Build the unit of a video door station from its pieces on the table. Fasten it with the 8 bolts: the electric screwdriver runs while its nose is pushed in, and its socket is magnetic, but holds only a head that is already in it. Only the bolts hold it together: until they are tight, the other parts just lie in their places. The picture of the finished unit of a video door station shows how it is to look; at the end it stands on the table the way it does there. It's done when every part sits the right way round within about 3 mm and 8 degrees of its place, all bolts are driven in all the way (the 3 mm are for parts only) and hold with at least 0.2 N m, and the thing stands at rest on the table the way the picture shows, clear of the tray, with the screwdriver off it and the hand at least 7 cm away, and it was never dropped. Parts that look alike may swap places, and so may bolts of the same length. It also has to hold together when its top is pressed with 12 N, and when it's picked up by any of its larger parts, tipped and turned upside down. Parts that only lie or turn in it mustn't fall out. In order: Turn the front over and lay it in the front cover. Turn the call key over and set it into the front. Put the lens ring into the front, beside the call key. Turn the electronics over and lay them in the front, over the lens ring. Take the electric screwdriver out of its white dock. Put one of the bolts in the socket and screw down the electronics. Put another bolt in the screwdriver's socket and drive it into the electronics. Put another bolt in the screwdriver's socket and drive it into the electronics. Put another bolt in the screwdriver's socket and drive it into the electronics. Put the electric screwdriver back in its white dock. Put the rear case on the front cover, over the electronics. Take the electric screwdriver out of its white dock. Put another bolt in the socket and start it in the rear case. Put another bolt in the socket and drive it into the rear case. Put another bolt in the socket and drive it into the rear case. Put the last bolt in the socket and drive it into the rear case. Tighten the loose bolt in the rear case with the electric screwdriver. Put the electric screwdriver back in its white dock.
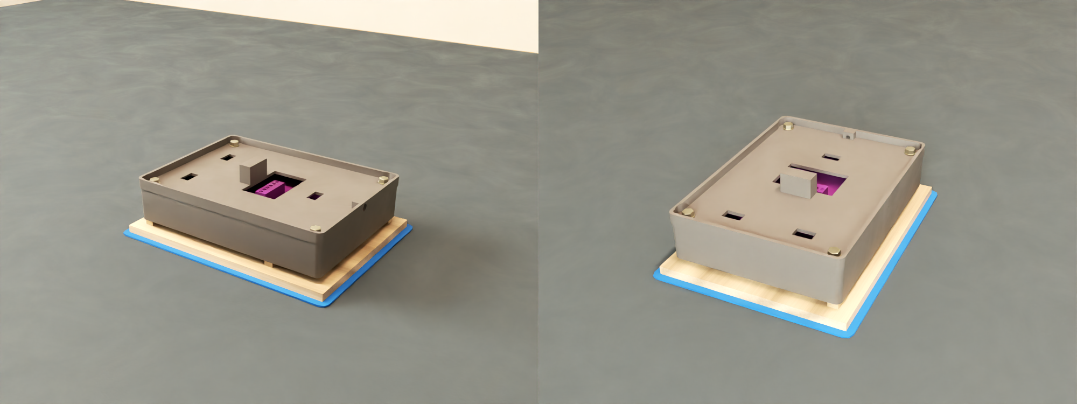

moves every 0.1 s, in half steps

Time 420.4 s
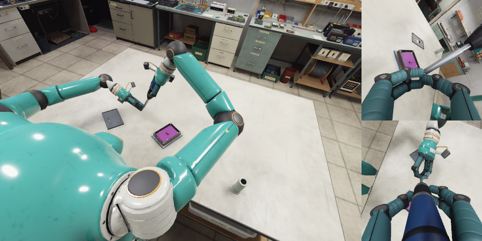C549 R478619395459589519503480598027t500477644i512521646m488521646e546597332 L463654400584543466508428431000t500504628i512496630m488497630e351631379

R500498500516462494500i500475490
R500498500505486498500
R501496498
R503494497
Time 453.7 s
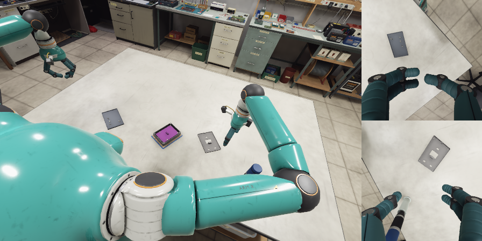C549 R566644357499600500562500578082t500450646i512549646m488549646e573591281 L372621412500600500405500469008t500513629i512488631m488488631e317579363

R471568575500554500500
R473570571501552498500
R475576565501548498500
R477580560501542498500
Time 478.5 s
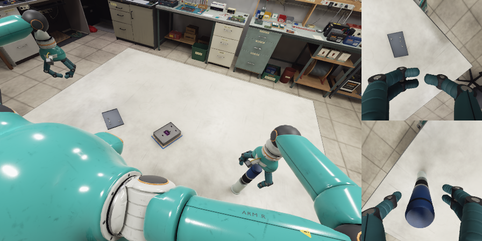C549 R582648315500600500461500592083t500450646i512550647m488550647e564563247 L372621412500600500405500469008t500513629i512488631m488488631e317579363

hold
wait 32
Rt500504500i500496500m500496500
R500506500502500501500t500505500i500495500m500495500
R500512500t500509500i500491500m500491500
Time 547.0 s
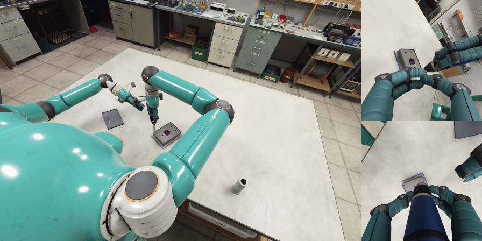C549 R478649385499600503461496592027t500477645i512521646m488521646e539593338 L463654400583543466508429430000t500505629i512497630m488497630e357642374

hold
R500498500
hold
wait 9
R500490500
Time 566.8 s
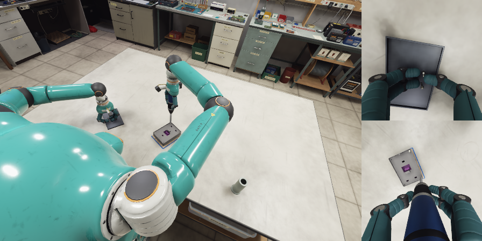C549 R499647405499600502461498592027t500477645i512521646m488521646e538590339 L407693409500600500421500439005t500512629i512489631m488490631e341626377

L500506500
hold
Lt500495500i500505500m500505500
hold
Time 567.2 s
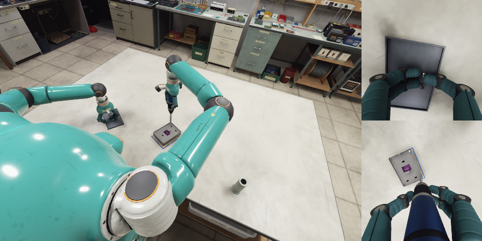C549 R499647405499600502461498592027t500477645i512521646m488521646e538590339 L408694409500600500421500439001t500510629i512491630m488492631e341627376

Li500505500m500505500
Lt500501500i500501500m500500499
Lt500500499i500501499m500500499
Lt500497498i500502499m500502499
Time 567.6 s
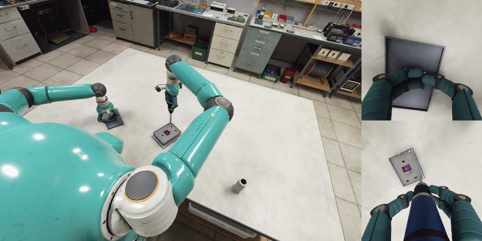C549 R499647405499600502461498592027t500477645i512521646m488521646e538590339 L407694409500600500421500439000t500508629i512494630m488494630e341627376

Lm500503499
L500496500t500496498i500503499m500503499
L500488500t500499500i500501500m500501500
L500474500e497480507
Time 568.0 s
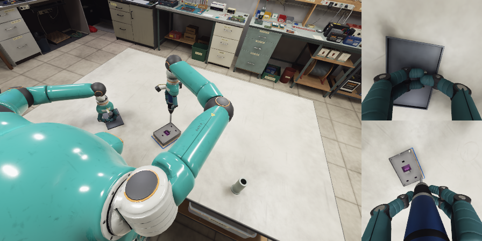C549 R499647405499600502461498592027t500477645i512521646m488521646e538590339 L407692409500600500421500439000t500506628i512496629m488496629e341626376

L500464500t500499500i500501500m500501500
L500466500
L498476499
L498486499t500498499
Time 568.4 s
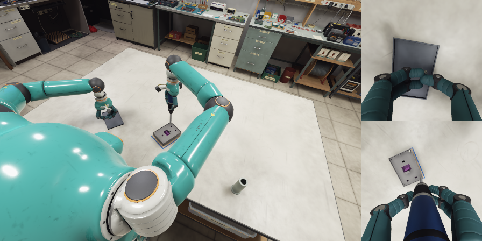C549 R499647405499600502461498592027t500477645i512521646m488521646e538590339 L407686409500600500421500439000t500506628i512496630m488496630e340622378

hold
hold
hold
Lm500502499
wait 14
L500496500
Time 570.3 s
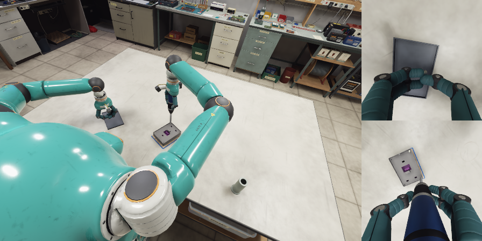C549 R499647405499600502461498592027t500477645i512521646m488521646e538590339 L407686409500600500421500439000t500505628i512496630m488496630e340622378

L502488501
L506476500499496497500
L513468499495488491500
R501498498 L525462497489478485500
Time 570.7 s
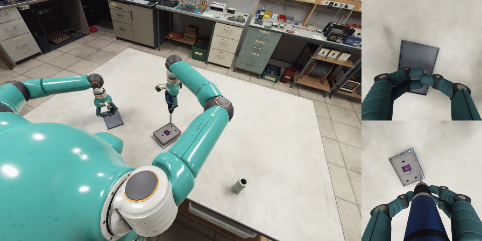C549 R499647405499600502461498592027t500477645i512521646m488521646e538590339 L410680409504600498425502434000t500505628i512496630m488496630e339620378

L539458495484464476500
L551458493480454470500
L557462493473450467500
L560462492467448465500
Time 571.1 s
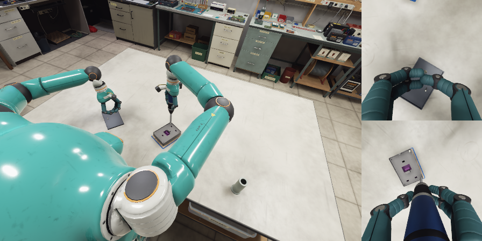C549 R499647405499600502461498592027t500477645i512521646m488521646e538590339 L422671407529595486453502412000t500505628i512496630m488496630e340622378

L562464491464448467500
L562464491459448470500i500502499
L561464493456450471500
L561464493453454472500t500498499m500502499
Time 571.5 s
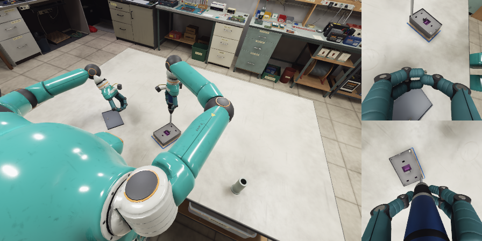C549 R499647405499600502461498592027t500477645i512521646m488521646e538590339 L436663405556579475487479403000t500505628i512496630m488496630e343628376

L563464494449458472500t500497498i500502499
L564466492446462473500i500503499m500503499
L562468491445466475500
L558474490450472479500
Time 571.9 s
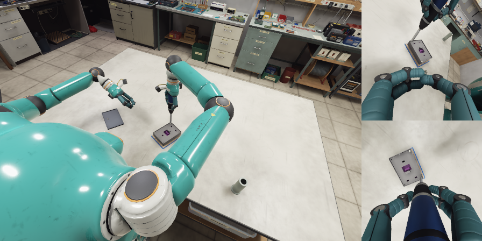C549 R499647405499600502461498592027t500477645i512521646m488521646e538590339 L450655404577554467505442418000t500505628i512496630m488497630e349636375

L557482489460478486500t500496498
L551492487473486491500
L543502485485494494500
L533506488495498496500t500497498
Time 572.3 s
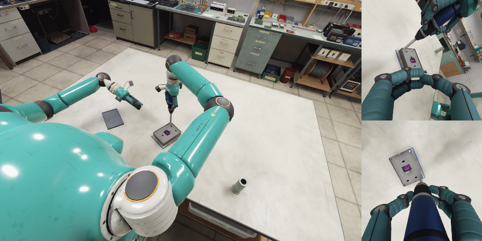C549 R499647405499600502461498592027t500477645i512521646m488521646e538590339 L461653401583543465508428431000t500505628i512496630m488497630e355642374

Rm500475489 L522506490
L511504494500498500500
L505502498
hold
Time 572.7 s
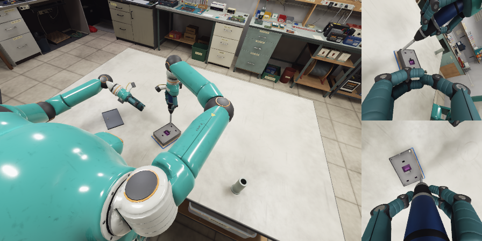C549 R499647405499600502461498592027t500477645i512521646m488521646e538590339 L463654400584543466508428431000t500505628i512496630m488497630e357643373

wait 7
R500498500
R500502500
R500504500
R500502500
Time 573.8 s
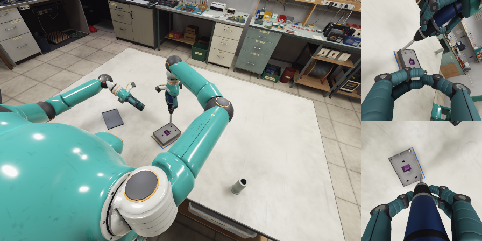C549 R499648405499600502461498592027t500477645i512521646m488521646e538591339 L463654400584543466508428431000t500505628i512496630m488497630e357643374

hold
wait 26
R500498500
hold
hold
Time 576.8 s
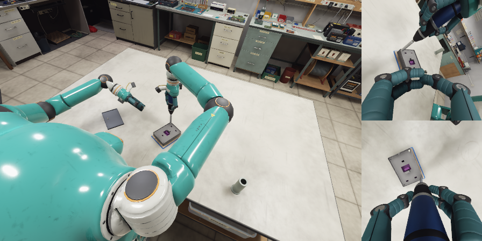C549 R499648405499600502461498592027t500477645i512521646m488521646e538591339 L463654400584543466508428431000t500505628i512496630m488497630e357643374

R499500502
hold
R500500500
hold
hold
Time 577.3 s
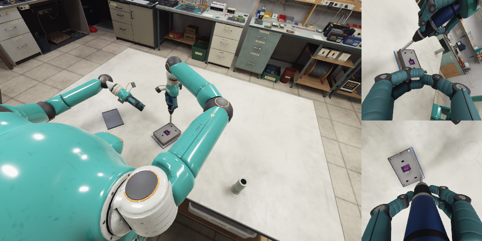C549 R499649405499600502461498592027t500477645i512521646m488521646e538591339 L463654400584543466508428431000t500505628i512496630m488497630e357643374

hold
hold
hold
hold
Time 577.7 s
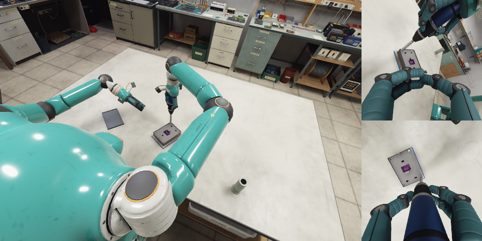C549 R499649405499600502461498592027t500477645i512521646m488521646e538591339 L463654400584543466508428431000t500505628i512496630m488497630e357643374

hold
hold
hold
R500500500
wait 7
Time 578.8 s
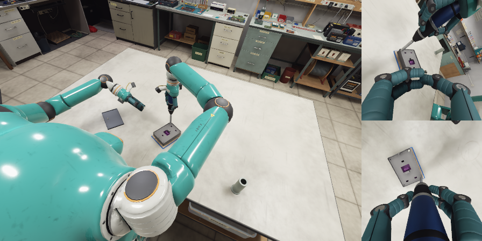C549 R499649405499600502461498592027t500477645i512521646m488521646e538591339 L463654400584543466508428431000t500505628i512496630m488497630e357643373

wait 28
R500504500
R500508500
R500510500
R500510500
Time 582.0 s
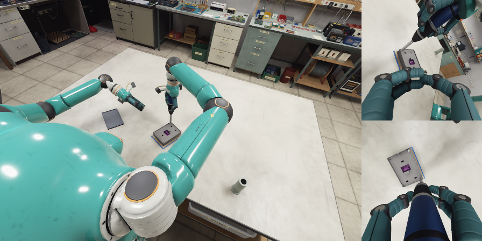C549 R499649405499600502461497592027t500477645i512521646m488521646e538592339 L463654400584543466508428431000t500505628i512496630m488497630e357643373

hold
hold
hold
hold
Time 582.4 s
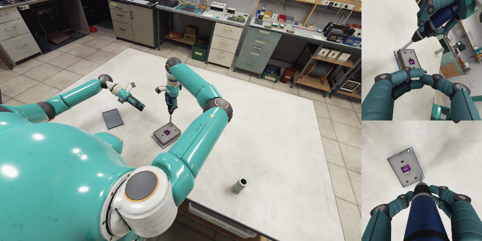C549 R499650405499600502461497592027t500478645i512521646m488521646e538592339 L463654400584543466508428431000t500505628i512496630m488497630e357643373

Re501520498
hold
R501508498
hold
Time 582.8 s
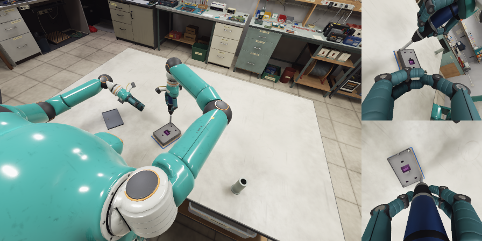C549 R499650405499600503461497592027t500478645i512521646m488521646e538594339 L463654400584543466508428431000t500505628i512496630m488497630e357643374

hold
hold
R500508500
hold
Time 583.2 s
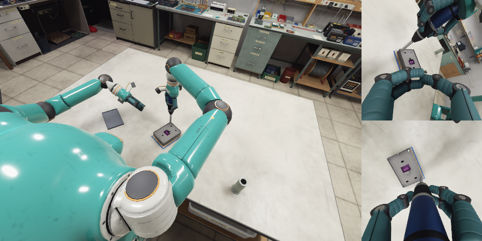C549 R499650405499600502461497592027t500478645i512521646m488521646e538594339 L463654400584543466508428431000t500505628i512496630m488497630e357643374

hold
hold
hold
hold
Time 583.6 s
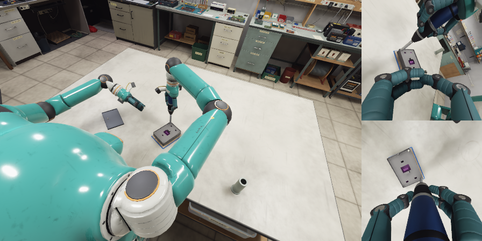C549 R499650405499600502461497592027t500478645i512521646m488521646e538594339 L463654400584543466508428431000t500505628i512496630m488497630e357643374

hold
hold
hold
hold
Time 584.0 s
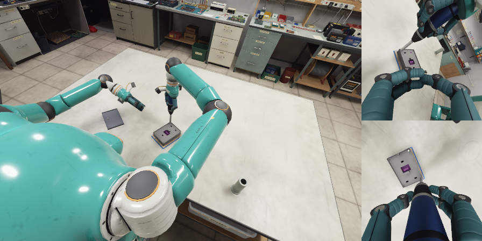C549 R499650405499600503461497592027t500478645i512521646m488521646e538594339 L463654400584543466508428431000t500505628i512496630m488497630e357643374

hold
hold
hold
hold
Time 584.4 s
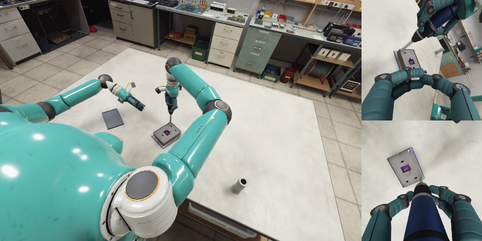C549 R499650405499600502461497592027t500478645i512521646m488521646e538594339 L463654400584543466508428431000t500505628i512496630m488497630e357643374

hold
hold
hold
hold
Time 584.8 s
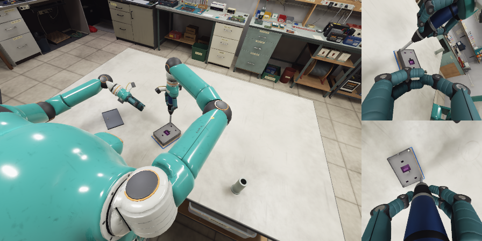C549 R499650405499600502461497592027t500478645i512521646m488521646e538594339 L463654400584543466508428431000t500505628i512496630m488497630e357643374

hold
hold
hold
hold
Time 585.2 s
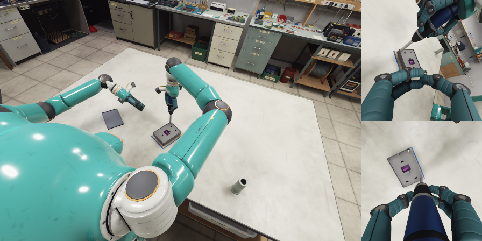C549 R499650405499600502461497592027t500478645i512521646m488521646e538594339 L463654400584543466508428431000t500505628i512496630m488497630e357643374

hold
hold
hold
hold
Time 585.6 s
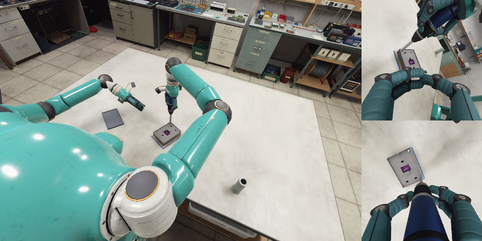C549 R499650405499600502461497592027t500478645i512521646m488521646e538594339 L463654400584543466508428431000t500505628i512496630m488497630e357643374

hold
hold
hold
hold
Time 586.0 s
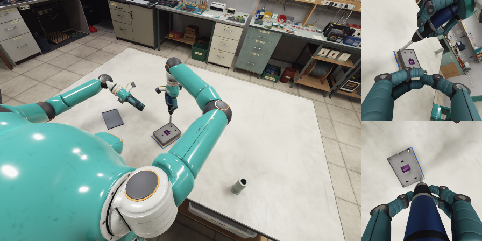C549 R499650405499600502461497592027t500478645i512521646m488521646e538594339 L463654400584543466508428431000t500505628i512496630m488497630e357643374

hold
hold
hold
hold
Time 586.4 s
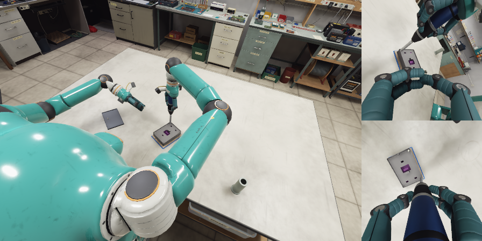C549 R499650405499600502461497592027t500478645i512521646m488521646e538594339 L463654400584543466508428431000t500505628i512496630m488497630e357643374

hold
hold
hold
hold
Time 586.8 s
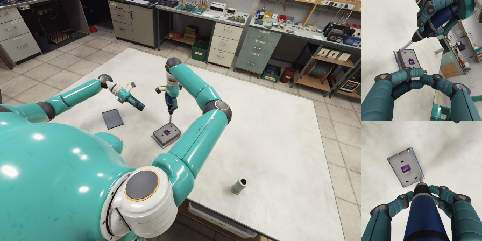C549 R499650405499600502461497592027t500478645i512521646m488521646e538594339 L463654400584543466508428431000t500505628i512496630m488497630e357643374

R501504498
R501500498
R502500501
R502498501
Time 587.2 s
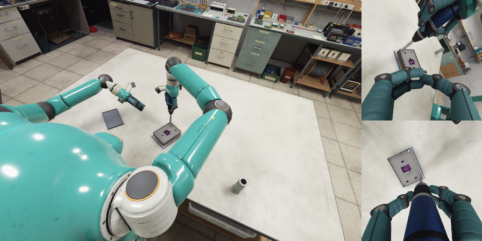C549 R499649405499600502461497592027t500478645i512521646m488521646e538594339 L463654400584543466508428431000t500505628i512496630m488497630e357643374

hold
R501500498
hold
hold
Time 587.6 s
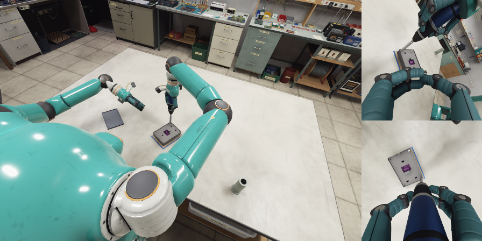C549 R499649405499600502461497592027t500477645i512521646m488521646e538594339 L463654400584543466508428431000t500505628i512496630m488497630e357643374

hold
hold
R500500500
hold
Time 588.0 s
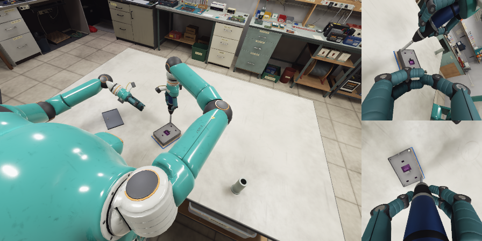C549 R499649405499600502461497592027t500477645i512521646m488521646e538594339 L463654400584543466508428431000t500505628i512496630m488497630e357643374

hold
hold
hold
hold
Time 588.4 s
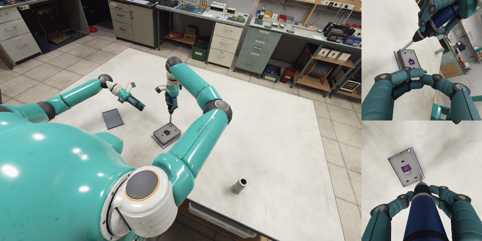C549 R499649405499600502461497592027t500477645i512521646m488521646e538594339 L463654400584543466508428431000t500505628i512496630m488497630e357643374

hold
hold
hold
hold
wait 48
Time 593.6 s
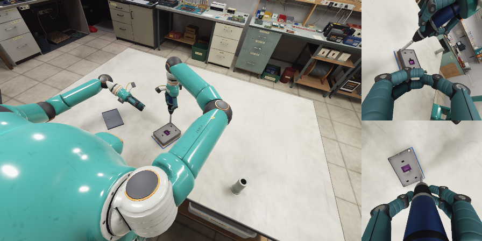C549 R499649405499600502461497592027t500477645i512521646m488521646e538594339 L463654400584543466508428431000t500505628i512496630m488497630e357643374

hold
hold
hold
Rm500475490
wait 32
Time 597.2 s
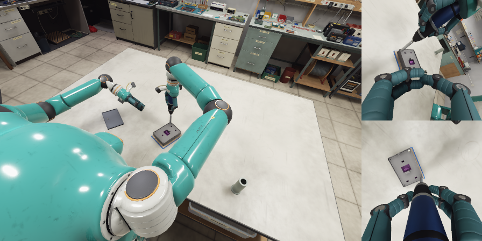C549 R499649405499600502461497592027t500477645i512521646m488521646e538594339 L463654400584543466508428431000t500505628i512496630m488497630e357643374

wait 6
R503500499
hold
hold
R501500498
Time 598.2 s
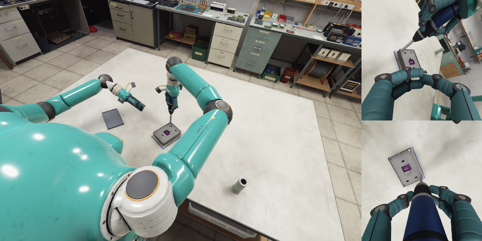C549 R499649405499600502461497592027t500477645i512521646m488521646e538594339 L463654400584543466508428431000t500505628i512496630m488497630e357643374

hold
hold
hold
hold
hold
R500498500
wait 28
R500500500
hold
hold
hold
R500502500
hold
hold
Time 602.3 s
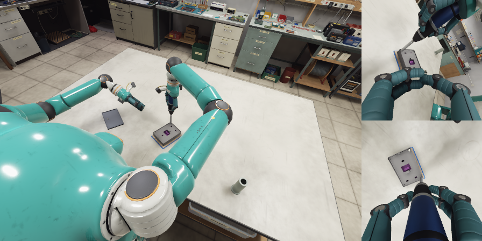C549 R500649405499600502461497592027t500477645i512521646m488521646e538594339 L463654400584543466508428431000t500505628i512496630m488497630e357643374

hold
hold
hold
R500500500
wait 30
R500502500
R500506500
R500508500
